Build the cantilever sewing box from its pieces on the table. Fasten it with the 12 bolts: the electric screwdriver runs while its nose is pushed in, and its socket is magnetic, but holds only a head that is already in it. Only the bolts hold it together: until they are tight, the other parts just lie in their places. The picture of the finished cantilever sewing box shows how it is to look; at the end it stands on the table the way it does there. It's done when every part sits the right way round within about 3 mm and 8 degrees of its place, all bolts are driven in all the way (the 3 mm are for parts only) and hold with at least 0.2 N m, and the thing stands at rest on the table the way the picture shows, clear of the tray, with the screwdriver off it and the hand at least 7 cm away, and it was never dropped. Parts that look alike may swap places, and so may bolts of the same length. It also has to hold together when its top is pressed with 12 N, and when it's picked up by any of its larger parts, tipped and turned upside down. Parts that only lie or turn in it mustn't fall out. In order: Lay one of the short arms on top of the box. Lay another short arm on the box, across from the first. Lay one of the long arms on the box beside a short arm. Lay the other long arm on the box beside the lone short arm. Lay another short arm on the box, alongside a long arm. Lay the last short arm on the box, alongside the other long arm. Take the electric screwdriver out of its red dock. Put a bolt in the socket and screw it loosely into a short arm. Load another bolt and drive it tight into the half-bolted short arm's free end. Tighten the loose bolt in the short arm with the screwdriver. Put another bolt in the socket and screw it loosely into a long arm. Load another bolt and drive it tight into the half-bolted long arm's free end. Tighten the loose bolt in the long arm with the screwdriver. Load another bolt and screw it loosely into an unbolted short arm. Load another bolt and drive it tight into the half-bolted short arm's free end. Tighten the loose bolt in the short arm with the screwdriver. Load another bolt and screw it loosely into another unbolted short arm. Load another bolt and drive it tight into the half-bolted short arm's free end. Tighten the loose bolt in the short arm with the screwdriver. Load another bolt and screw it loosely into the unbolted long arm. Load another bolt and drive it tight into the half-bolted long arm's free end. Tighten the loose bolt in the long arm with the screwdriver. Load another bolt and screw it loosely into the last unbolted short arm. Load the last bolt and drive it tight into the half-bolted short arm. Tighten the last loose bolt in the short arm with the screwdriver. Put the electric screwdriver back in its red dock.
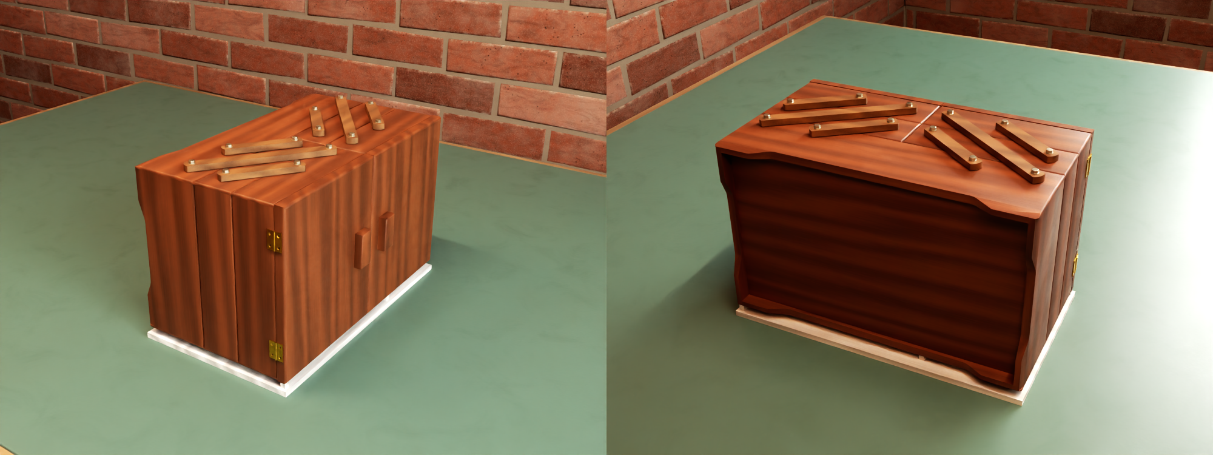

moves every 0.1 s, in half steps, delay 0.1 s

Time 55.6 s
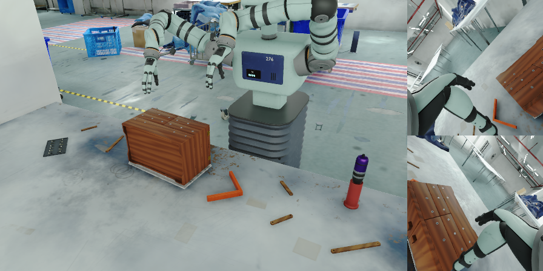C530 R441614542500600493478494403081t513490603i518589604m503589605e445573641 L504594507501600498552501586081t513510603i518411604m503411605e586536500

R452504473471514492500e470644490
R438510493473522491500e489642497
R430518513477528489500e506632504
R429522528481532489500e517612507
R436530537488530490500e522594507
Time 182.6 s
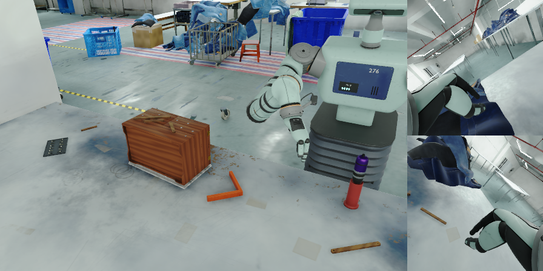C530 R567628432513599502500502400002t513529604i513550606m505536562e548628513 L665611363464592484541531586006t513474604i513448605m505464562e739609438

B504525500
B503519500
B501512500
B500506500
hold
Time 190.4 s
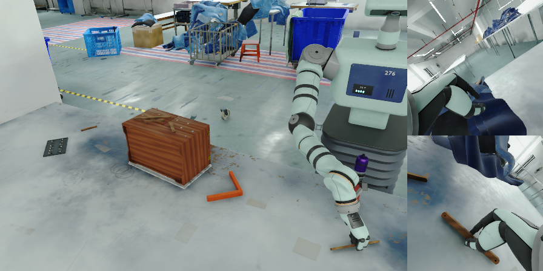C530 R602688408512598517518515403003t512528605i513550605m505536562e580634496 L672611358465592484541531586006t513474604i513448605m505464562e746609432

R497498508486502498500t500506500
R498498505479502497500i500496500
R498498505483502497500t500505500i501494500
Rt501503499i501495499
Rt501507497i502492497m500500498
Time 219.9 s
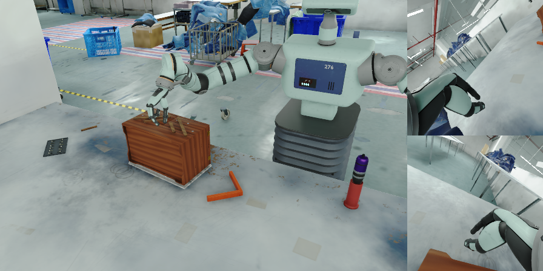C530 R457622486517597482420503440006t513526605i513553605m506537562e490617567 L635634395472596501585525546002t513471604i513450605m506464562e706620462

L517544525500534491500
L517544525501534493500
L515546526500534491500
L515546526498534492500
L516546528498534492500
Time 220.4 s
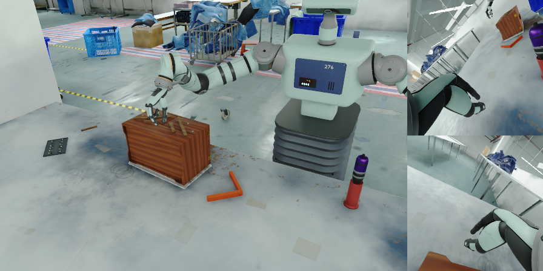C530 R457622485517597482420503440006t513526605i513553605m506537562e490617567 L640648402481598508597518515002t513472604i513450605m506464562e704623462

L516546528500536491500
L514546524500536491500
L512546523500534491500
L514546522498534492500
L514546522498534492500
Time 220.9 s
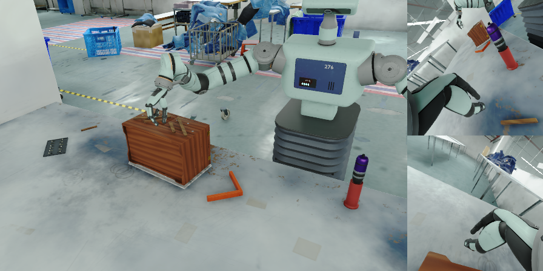C530 R457622485517597482420503440006t513526605i513553605m506537562e490617567 L644662409491599512598511481002t513472604i513450605m506464562e700626461

L513546521500534491500
L511546521500536491500
L510546520498534492500
L508546516499530494500
L505540511500522496500
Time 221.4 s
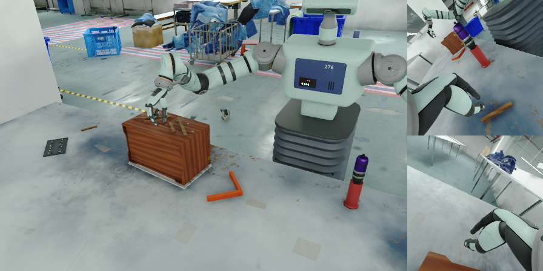C530 R457622485517597482420503440006t513526605i513553605m506537562e490617567 L648676415502599512587504451002t513472604i513450605m506464562e694630460

L504532507498514496500
L502520504498508496500
L499510503
L499504503
hold
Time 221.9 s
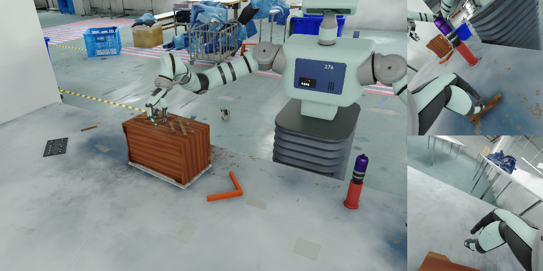C530 R457622485517597482420503440006t513526605i513553605m506537562e490617567 L649683416506599512582502442002t513472604i513450605m506464562e691632459

L501496502
hold
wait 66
L501496502t500503500i500497500
L504494500
L508492498t500503500
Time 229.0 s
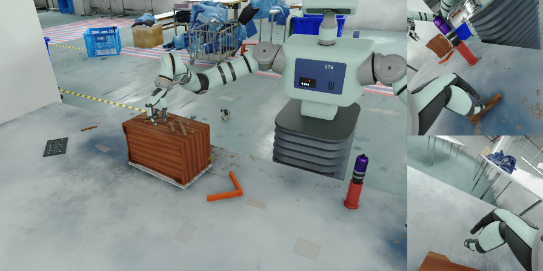C530 R457622485517597482420503440006t513526605i513553605m506537562e490617567 L649683415506599511582502442005t512473604i513448605m506464562e691632459

L511494495
L511496495
L506496499
L503496501
hold
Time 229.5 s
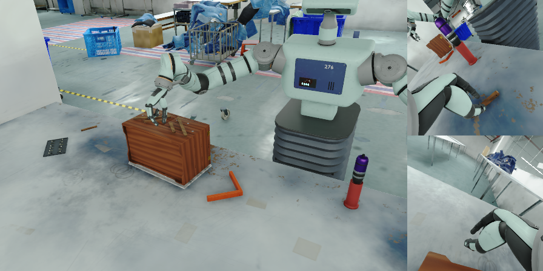C530 R457622485517597482420503440006t513526605i513553605m506537562e490617567 L651682414506599511582502442007t512475604i513447605m506464562e691631459

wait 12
L501500502
L499504503
L499506503
L501508502
L501510502
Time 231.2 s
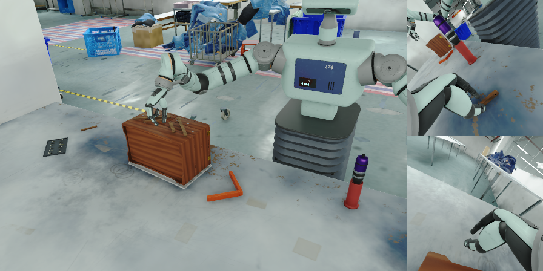C530 R457622485517597482420503440006t513526605i513553605m506537562e490617567 L651684414506599512582502442007t512475604i513447605m506464562e690632459

L501508502t500495500i500504500
L499506503
L499504503i500504500
Lt500496500i500505500
Lt500496500
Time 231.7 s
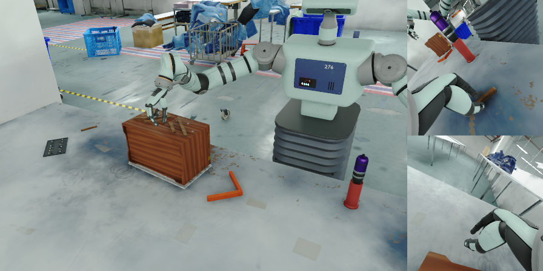C530 R457622485517597482420503440006t513526605i513553605m506537562e490617567 L651687414506599512582502442000t513470604i513451605m506464562e689633459

Lt500496500i500505500
Lt500499500i500502500
Lt501496498i501506498
L501496502t501491497i502509496m500500497
L501494502t501489496i502511496
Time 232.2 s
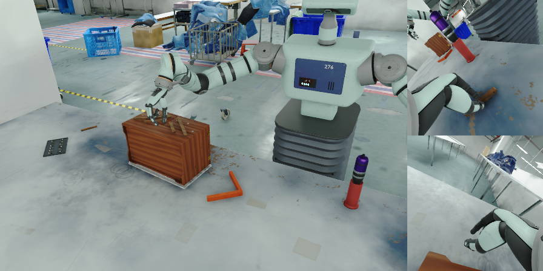C530 R457622485517597482420503440006t513526605i513553605m506537562e490617567 L651686414506599511582502442000t513469604i514454605m506464562e689633459

L501490502i502509496
L501484502t501489496i501510496m500500497
L501486502
Lm500500497
Lm500500497
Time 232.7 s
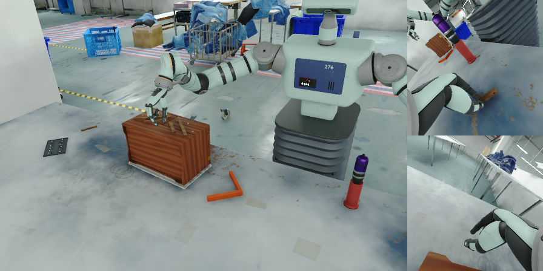C530 R457622485517597482420503440006t513526605i513553605m506537562e490617567 L651684414506599511582502442000t512468604i514454605m506463557e690632459

hold
Lm500500498
Lm500500498
Lm500499498
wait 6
Lt502490496
hold
hold
hold
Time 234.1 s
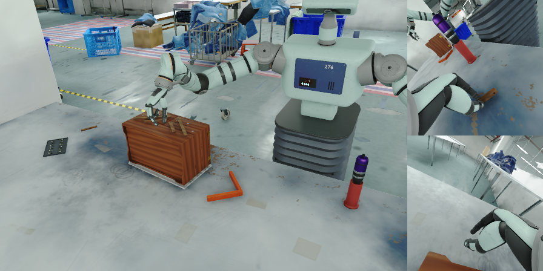C530 R457622485517597482420503440006t513526605i513553605m506537562e490617567 L651684414506599511582502442000t513468604i514454605m506462553e690632459

Lt502490497
hold
hold
hold
hold
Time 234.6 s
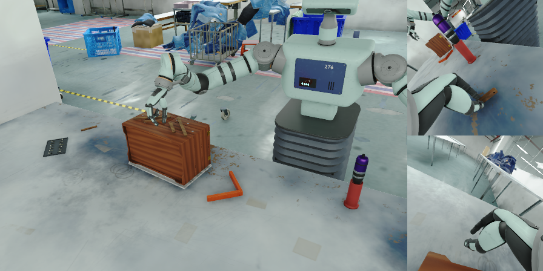C530 R457622485517597482420503440006t513526605i513553605m506537562e490617567 L651684414506599511582502442000t513468604i514454605m506462553e690632459

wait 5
L501492502
L501486502
L499476503500494500500
L494460505500486500500
L488444508499480503500e524492508
L483434511499476503500
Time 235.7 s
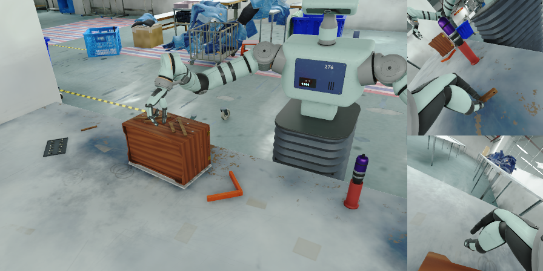C530 R457622485517597482420503440006t513526605i513553605m506537562e490617567 L650678414505599512586502448000t513468604i514454605m506462553e695630460

L478432514500472500500
L471432514500468500500
L470432515501468502500
L468432516501468502500
L465432515501470502500
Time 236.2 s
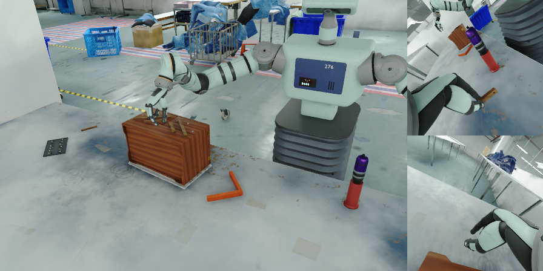C530 R457622485517597482420503440006t513526605i513553605m506537562e490617567 L642660418502599512597501474000t513468604i514454605m506462553e704624462

L466432517501470502500
L466432517501468502500
L467432519501468502500e508478498
Re504506491 L467432519501470502500
L466434517499470503500
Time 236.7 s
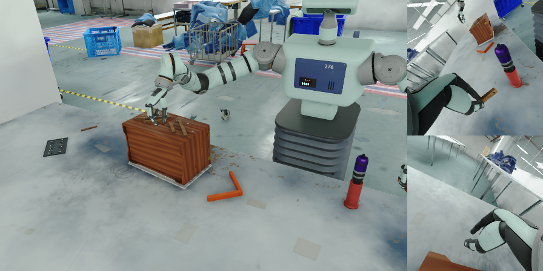C530 R457622485517597482420503440006t513526605i513553605m506537562e490618567 L632641422498599512600501504000t513468604i514454605m506462553e707616462

L466436517498470501500
L466438517500470500500
L470446515501474502500
L479462513501482502500
L490476507501490502500
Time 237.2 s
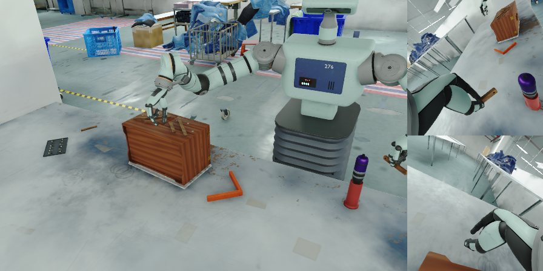C530 R457622485517597482420503440006t513526605i513553605m506537562e490618567 L622626425496599511595501530000t513468604i514454605m506462553e708607459

L497488504
hold
hold
hold
hold
B500498500
